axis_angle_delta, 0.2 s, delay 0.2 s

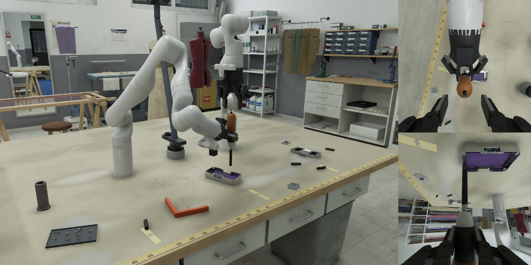R 472 -20 229, -26 87 -42, -96 -29 0, 30. L 471 -15 368, 0 -1 -100, -96 -29 0, 58. Camera 1424 -866 599, -78 56 -27, 58 81 0

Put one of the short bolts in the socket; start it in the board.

right position: 0.0 0.0 0.1; gripper: 1.5
left position: 0.0 -0.2 -4.0
